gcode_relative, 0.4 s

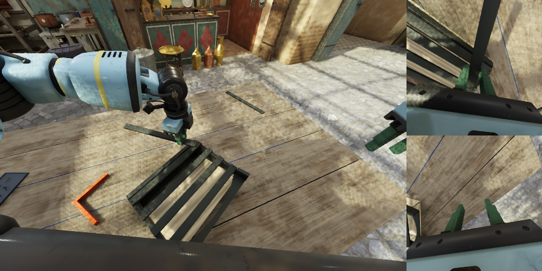R 433 -440 257, 0 0 -100, -9 -100 0, 46. L 507 106 155, 0 0 -100, 97 -25 0, 23. Base. Head 4 49. Camera 196 6 535, 66 5 -75, 7 -100 0

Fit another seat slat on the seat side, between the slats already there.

T2 G91 G1 X-34.6 Y-51.4 Z-0.3 A-0.2 B0.0 C25.4 S0.0
